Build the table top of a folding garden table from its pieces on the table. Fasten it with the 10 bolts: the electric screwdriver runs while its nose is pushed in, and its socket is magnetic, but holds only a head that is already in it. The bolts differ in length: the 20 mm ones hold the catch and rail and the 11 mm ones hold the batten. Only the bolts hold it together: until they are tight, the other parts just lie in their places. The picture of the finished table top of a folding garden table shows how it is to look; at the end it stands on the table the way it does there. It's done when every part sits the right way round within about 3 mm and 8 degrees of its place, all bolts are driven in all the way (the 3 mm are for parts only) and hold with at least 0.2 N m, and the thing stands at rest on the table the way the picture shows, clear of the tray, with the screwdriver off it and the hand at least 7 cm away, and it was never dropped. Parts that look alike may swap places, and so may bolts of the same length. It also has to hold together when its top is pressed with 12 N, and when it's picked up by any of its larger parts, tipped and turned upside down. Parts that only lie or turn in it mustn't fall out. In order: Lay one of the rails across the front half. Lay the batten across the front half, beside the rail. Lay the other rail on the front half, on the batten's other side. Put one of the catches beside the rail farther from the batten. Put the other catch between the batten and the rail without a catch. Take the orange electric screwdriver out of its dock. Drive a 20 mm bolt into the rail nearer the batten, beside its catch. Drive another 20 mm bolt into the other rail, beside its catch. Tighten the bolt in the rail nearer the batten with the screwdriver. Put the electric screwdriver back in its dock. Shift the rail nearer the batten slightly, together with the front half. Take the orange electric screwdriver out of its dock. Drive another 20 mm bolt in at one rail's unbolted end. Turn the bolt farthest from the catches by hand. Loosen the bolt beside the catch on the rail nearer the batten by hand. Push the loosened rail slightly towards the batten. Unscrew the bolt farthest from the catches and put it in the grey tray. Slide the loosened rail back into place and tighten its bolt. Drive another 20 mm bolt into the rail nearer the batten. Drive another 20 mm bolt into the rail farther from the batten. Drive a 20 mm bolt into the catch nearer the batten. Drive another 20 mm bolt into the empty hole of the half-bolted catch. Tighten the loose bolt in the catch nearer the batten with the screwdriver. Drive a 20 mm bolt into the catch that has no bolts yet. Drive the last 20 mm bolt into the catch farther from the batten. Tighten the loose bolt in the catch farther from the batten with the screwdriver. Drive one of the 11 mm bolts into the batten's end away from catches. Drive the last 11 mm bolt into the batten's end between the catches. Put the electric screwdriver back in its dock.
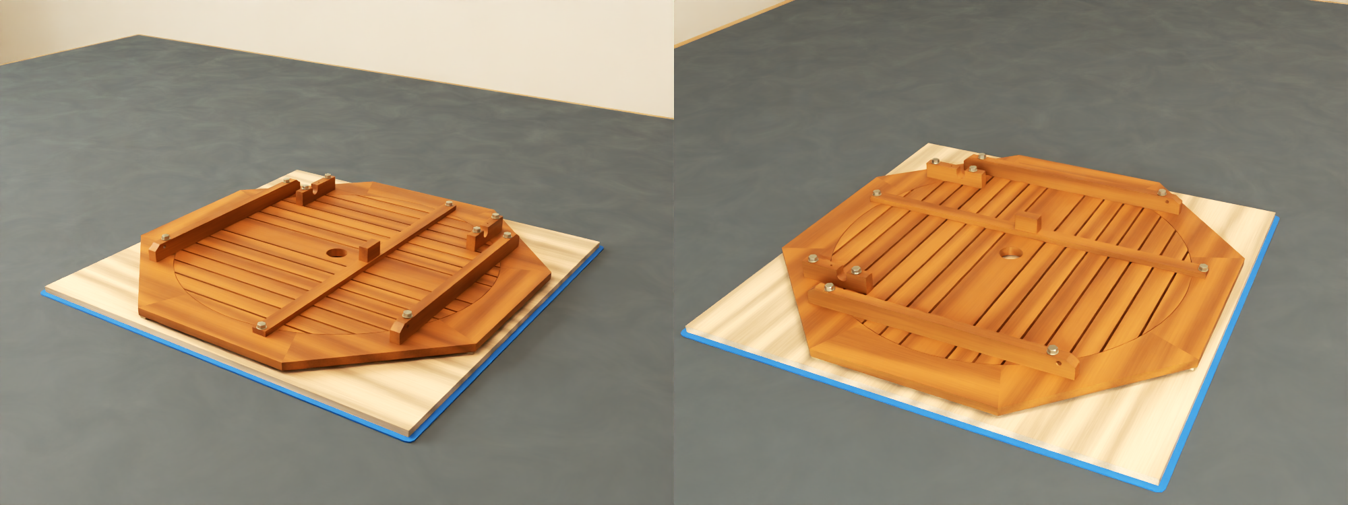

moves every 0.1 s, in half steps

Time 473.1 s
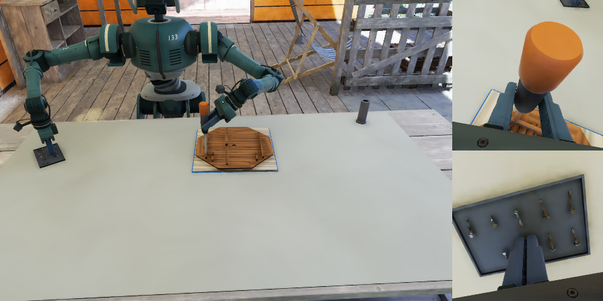C535 R319702543500600500446500584002e296628611 L477663529422561484479499598029e548650606

hold
hold
hold
hold
